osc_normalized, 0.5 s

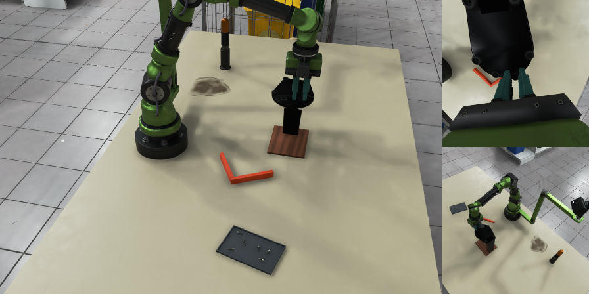R 425 31 226, -1 0 -100, 100 7 -1, 18. Camera 465 -1109 898, -19 77 -61, 97 23 -1

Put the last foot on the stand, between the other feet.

[-0.001, 0.000, -0.081, 0.000, 0.000, 0.000, 0.68]
